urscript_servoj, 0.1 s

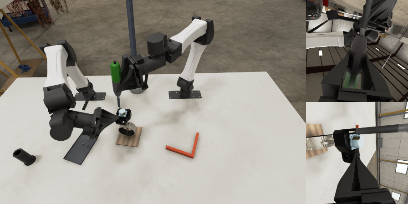R joints 17 19 86 52 30 25, 372 -38 200, -8 88 -46, -5 46 89, 1. L joints 43 -21 118 -3 72 4, 322 -17 319, 49 -87 -7, 86 50 -9, 30. Camera 752 130 717, -66 -3 -75, 0 100 -3
servoj([0.3022, 0.3339, 1.5062, 0.9125, 0.5234, 0.4371]) # right
rq_move(253) # right
servoj([0.7471, -0.3631, 2.0604, -0.0515, 1.2623, 0.0674]) # left
rq_move(152) # left

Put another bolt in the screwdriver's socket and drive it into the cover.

rq_move(252) # right
servoj([0.7471, -0.3631, 2.0716, -0.0614, 1.2631, 0.0674]) # left
rq_move(186) # left
